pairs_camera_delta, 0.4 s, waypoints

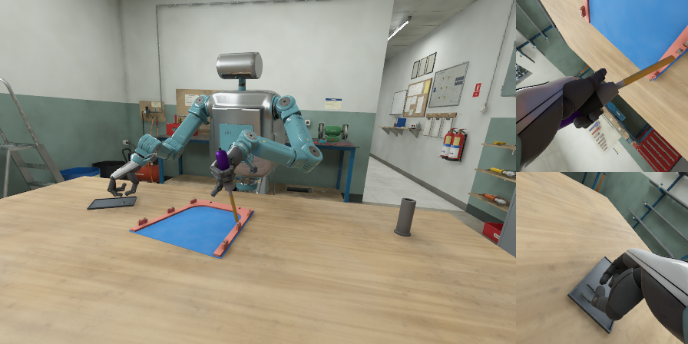R -509 95 889, 2 99 11, -87 7 -49, 0, tips 17 37 107, 18 58 108, 6 43 74. L -77 27 632, 31 46 -83, 95 -25 21, 0, tips 65 -96 79, 21 -30 76, 5 -27 63. Base. Camera 353, 4 -97 -24

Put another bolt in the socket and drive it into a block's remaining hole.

R: position x=+19 y=+23 z=+5 rotation rx=-6.9 ry=-9.4 rz=-7.2 thumb thumb_x=+0 thumb_y=+0 thumb_z=+0 index index_x=+0 index_y=+0 index_z=+0 middle middle_x=+0 middle_y=+0 middle_z=+0 | L: position x=+0 y=-1 z=+0 rotation rx=+0.2 ry=+0.0 rz=+0.1 grip=+1 thumb thumb_x=+0 thumb_y=+1 thumb_z=+1 index index_x=+1 index_y=+0 index_z=-9 middle middle_x=+1 middle_y=-5 middle_z=-6
